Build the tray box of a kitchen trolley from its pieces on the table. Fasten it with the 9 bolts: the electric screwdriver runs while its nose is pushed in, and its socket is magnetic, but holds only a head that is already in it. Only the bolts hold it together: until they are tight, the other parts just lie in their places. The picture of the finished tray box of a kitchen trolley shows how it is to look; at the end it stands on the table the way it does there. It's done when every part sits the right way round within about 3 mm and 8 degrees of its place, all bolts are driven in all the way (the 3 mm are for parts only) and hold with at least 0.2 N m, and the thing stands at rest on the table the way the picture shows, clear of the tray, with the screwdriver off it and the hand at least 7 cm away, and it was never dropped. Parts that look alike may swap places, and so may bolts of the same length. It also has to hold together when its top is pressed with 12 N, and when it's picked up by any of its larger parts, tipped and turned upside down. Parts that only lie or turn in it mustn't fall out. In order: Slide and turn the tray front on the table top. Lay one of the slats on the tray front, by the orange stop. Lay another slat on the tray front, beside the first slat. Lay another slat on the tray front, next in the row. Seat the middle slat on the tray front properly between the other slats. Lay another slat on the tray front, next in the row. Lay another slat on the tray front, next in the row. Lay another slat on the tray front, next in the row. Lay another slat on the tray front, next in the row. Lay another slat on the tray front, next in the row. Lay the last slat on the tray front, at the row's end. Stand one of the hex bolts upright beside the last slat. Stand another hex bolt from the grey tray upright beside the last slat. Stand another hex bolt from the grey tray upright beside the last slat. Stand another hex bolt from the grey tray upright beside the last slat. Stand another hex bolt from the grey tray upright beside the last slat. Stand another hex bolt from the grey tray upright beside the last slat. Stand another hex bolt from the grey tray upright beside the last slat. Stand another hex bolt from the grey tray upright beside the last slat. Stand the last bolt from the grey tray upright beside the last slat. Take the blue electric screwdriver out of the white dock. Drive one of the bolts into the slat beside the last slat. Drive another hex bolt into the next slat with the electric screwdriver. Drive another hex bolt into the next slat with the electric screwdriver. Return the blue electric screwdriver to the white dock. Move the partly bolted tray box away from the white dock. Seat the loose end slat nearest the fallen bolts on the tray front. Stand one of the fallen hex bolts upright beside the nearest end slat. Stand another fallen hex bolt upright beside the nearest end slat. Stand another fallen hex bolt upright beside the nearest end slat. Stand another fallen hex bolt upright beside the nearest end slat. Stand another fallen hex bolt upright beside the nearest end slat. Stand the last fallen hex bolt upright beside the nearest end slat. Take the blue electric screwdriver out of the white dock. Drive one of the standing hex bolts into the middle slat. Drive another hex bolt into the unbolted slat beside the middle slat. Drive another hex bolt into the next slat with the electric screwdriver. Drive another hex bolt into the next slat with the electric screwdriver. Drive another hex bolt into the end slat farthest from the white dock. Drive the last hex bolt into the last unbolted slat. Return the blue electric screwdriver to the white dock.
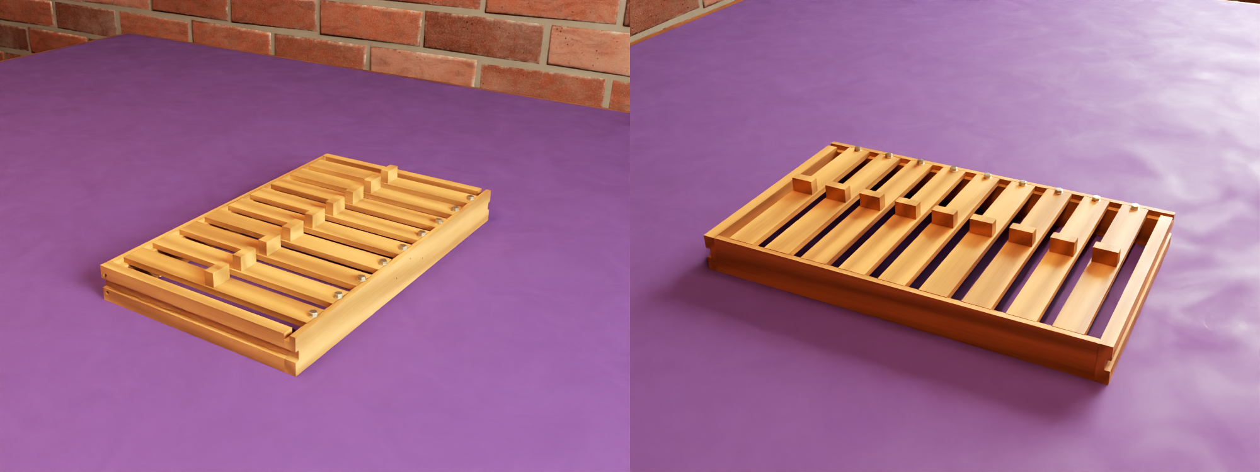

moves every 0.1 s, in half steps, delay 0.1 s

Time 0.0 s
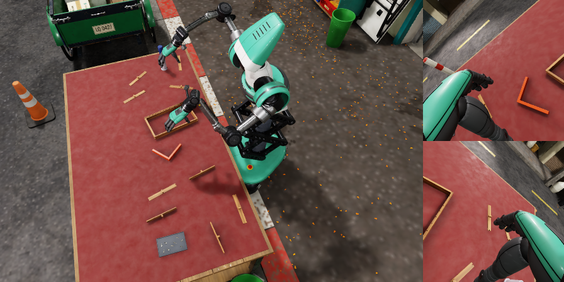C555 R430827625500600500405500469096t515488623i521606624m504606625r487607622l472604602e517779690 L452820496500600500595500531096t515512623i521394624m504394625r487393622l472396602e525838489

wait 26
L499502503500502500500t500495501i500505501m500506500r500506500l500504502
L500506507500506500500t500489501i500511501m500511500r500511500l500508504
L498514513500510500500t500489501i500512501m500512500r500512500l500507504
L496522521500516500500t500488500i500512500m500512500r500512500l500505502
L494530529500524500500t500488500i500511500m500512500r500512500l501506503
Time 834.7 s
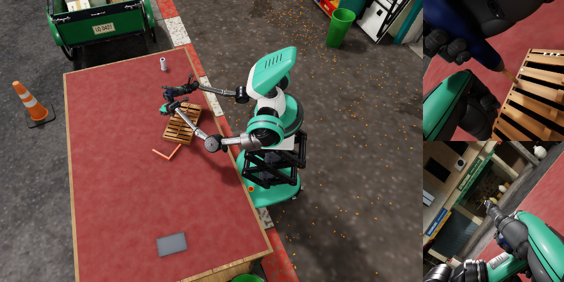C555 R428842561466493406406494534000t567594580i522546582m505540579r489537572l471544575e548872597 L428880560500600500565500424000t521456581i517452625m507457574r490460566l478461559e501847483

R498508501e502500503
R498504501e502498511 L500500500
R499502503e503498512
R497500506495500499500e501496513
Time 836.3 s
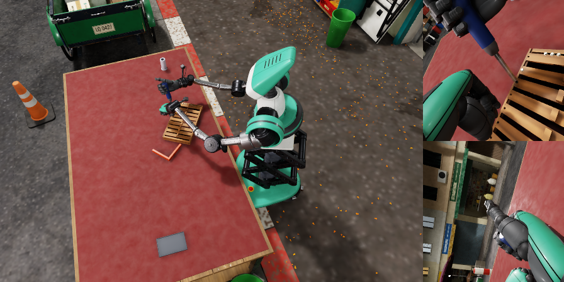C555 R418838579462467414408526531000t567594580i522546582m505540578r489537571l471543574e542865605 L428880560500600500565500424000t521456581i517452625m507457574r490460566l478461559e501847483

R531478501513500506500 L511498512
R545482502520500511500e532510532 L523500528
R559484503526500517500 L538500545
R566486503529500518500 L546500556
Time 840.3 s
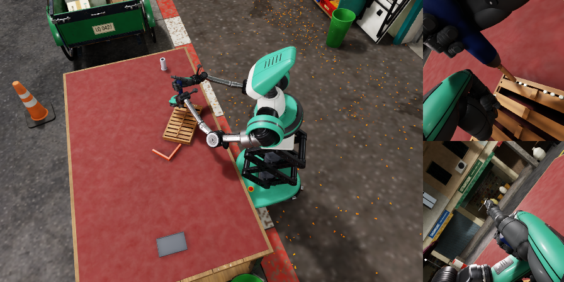C555 R441839580467491406406494534000t567594580i522546582m505540578r489537571l471543574e561873615 L442880578501600500565499424000t521456581i517452625m507457574r490460566l478461559e504849492

R502504499
R502502499
R499504498
R499504498
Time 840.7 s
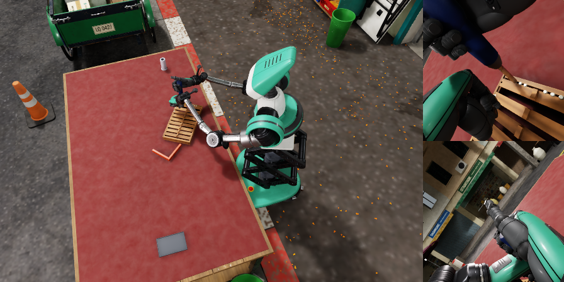C555 R441840580467491406406494534000t567594580i522546582m505540578r489537571l471543574e561873614 L442880578501600500565499424000t521456581i517452625m507457574r490460566l478461559e504849492

hold
hold
hold
hold
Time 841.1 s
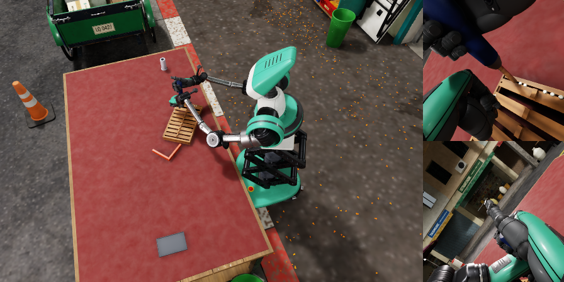C555 R441840579467491406406494534000t567594580i522546582m505540578r489537571l471543574e561873614 L442880578501600500565499424000t521456581i517452625m507457574r490460566l478461559e504849492

hold
hold
hold
R500504500
R500508500
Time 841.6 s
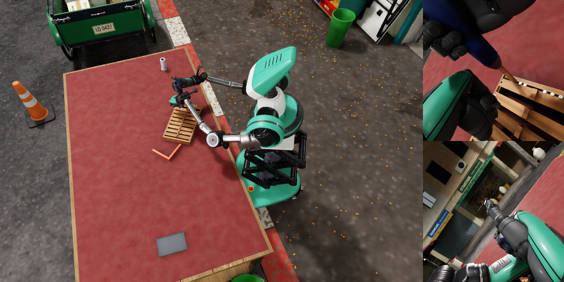C555 R441840579467491406406494534000t567594580i522546582m505540578r489537571l471543574e561873614 L442880578501600500565499424000t521456581i517452625m507457574r490460566l478461559e504849492

R500510500
hold
R500508500
hold
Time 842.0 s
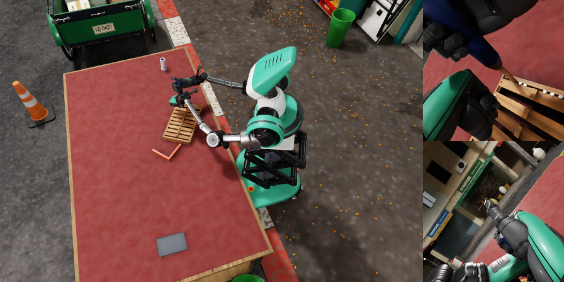C555 R441841579467492406406494534000t567594580i522546582m505540578r489537571l471543574e561873614 L442880578501600500565499424000t521456581i517452625m507457574r490460566l478461559e504849492

hold
hold
hold
hold
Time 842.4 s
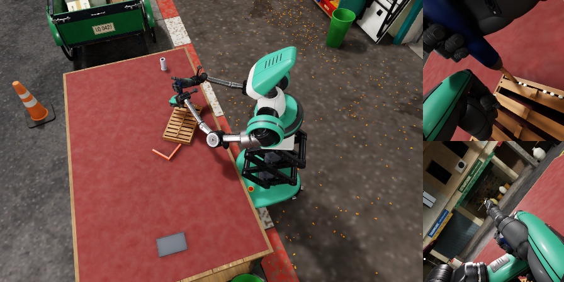C555 R441841579467492406406494534000t567594580i522546582m505540578r489537571l471543574e561873614 L442880578501600500565499424000t521456581i517452625m507457574r490460566l478461559e504849492

hold
hold
R500504500
R501500502
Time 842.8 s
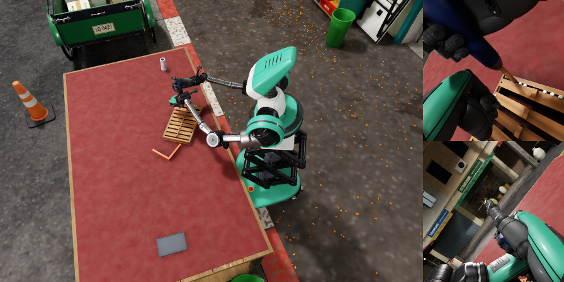C555 R441841579467492406406494534000t567594580i522546582m505540578r489537571l471543574e561873614 L442880578501600500565499424000t521456581i517452625m507457574r490460566l478461559e504849492

R501496502
R502496503
R502494503
R501490502
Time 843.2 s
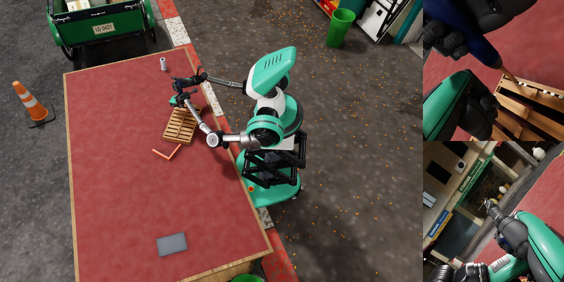C555 R441841580467491406406494534000t567594580i522546582m505540578r489537571l471543574e561873614 L442880578501600500565499424000t521456581i517452625m507457574r490460566l478461559e504849492

R502486499
R502484499m500501494
R502482499
R500482500
